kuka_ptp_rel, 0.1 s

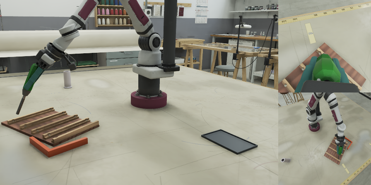R joints -14 31 108 -80 27 95, 516 39 152, 59 -24 -77, -38 -93 0, 29. Camera 574 1058 379, -43 -87 -26, -90 44 0

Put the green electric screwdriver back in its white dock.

PTP_REL {A1 2.48, A2 -2.31, A3 1.89, A4 4.18, A5 -1.31, A6 -4.82}
GRIP(0.0)
